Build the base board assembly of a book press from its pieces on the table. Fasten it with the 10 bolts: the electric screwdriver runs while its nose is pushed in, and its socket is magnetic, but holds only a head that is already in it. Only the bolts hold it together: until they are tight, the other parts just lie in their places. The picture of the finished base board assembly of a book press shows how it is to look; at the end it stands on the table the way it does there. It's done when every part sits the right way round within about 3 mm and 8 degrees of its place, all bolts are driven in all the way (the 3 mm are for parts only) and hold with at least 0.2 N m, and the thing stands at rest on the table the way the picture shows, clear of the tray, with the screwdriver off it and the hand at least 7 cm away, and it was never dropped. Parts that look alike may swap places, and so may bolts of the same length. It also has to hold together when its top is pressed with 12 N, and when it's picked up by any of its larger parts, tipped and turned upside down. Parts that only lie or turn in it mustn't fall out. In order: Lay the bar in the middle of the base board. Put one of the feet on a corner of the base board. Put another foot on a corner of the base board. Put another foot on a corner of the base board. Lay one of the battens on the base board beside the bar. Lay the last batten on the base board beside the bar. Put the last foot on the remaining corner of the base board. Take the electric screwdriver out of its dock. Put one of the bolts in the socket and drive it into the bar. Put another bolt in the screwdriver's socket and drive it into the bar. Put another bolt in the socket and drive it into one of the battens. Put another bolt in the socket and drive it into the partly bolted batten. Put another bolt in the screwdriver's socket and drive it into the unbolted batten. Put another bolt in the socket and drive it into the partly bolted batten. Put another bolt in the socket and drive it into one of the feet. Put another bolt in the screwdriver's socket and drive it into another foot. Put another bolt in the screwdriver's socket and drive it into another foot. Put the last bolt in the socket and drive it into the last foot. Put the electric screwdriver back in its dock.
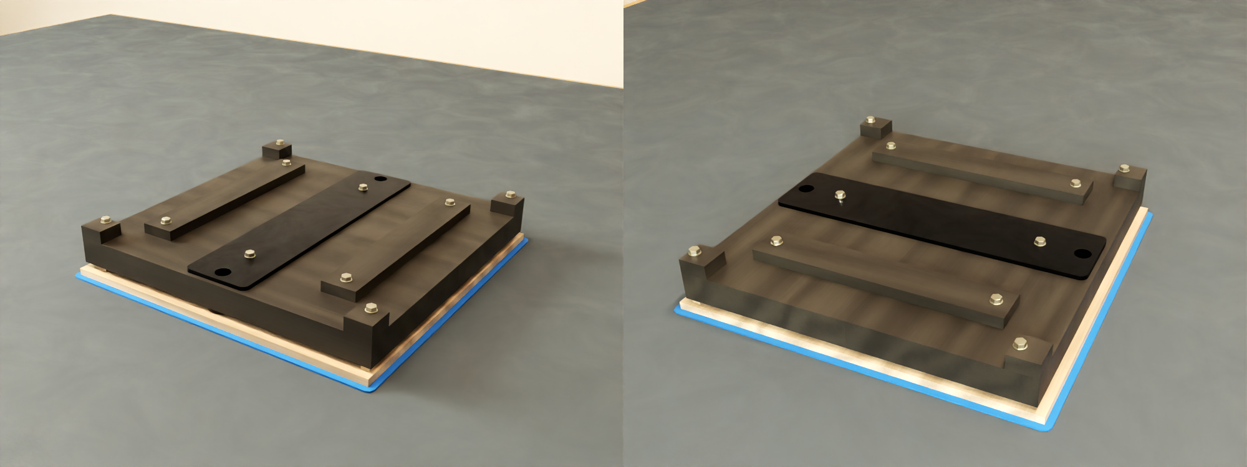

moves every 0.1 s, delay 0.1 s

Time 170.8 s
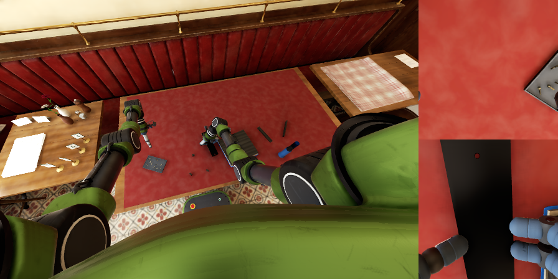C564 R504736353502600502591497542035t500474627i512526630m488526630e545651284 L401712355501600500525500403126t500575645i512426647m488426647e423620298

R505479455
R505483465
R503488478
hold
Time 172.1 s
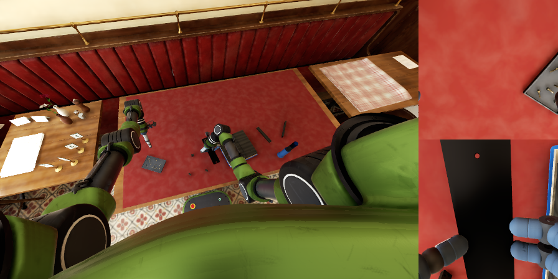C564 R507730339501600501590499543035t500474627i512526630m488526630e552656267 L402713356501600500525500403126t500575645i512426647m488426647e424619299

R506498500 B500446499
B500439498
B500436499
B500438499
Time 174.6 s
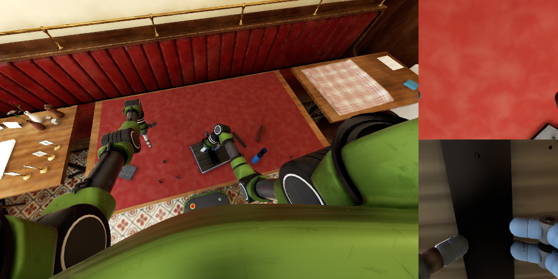C564 R505730339500600501590499543035t500474627i512526630m488526630e551656266 L401712355500600500525500403126t500575645i512426647m488426647e423619298

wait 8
R500501499
R500506499
R500511499
R500512499500499500500
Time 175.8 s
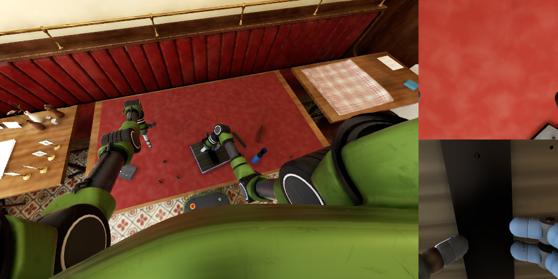C564 R505731339500600501590499543035t500474627i512526630m488526630e551656267 L401712355500600500525500403126t500575645i512426647m488426647e423619298

R500509499
R500505499
hold
hold
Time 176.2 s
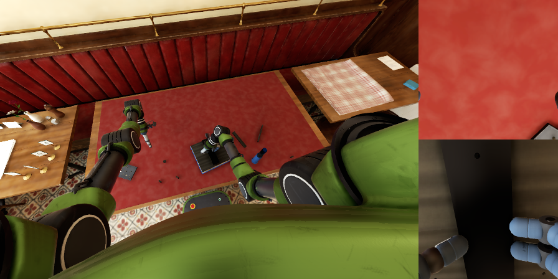C564 R505735339501600500590499544035t500474627i512526630m488526630e551655268 L401712355500600500525500403126t500575645i512426647m488426647e423619298

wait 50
R500498500501500500500
R500499502504500499500
R500501504506500498500
R500502503507500497500
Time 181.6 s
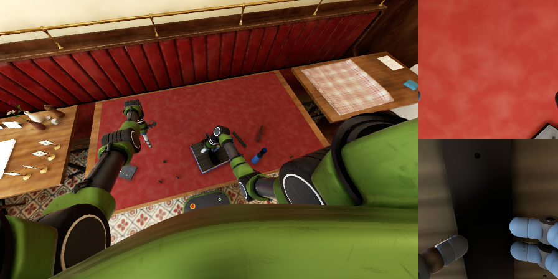C564 R505735339501600502590498544035t500474627i512526630m488526630e551655267 L401712355500600500525500403126t500575645i512426647m488426647e423619298

R501502502506500497500
R501502500
R501501499
hold
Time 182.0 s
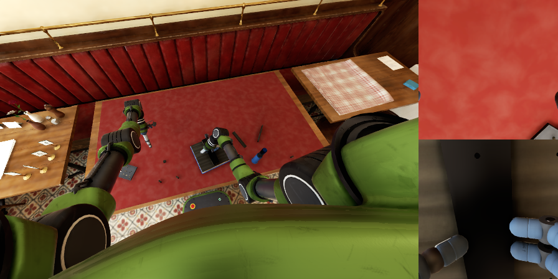C564 R505736340504600508590493543035t500474627i512526630m488526630e551656266 L401712355500600500525500403126t500575645i512426647m488426647e423619298

R500499499
R499499499
R498499498
R497499498
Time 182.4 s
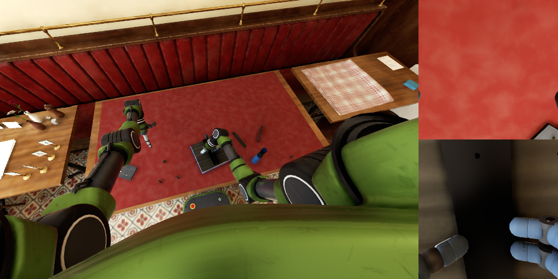C564 R505737340504600508590493543035t500474627i512526630m488526630e551656266 L401712355500600500525500403126t500575645i512426647m488426647e423619298

hold
R499499498500500501500
hold
R500499497
